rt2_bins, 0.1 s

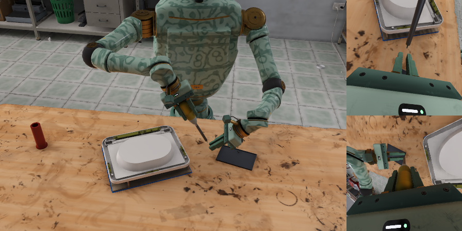R 508 -70 222, 9 49 -87, 11 -87 -48, 33. L 524 26 75, -12 -71 -69, -99 17 0, 11. Base. Camera 1461 -178 937, -80 4 -60, 5 100 0

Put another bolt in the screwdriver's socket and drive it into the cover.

0 129 126 130 126 128 128 255 128 130 130 128 128 128 230 128 128 128
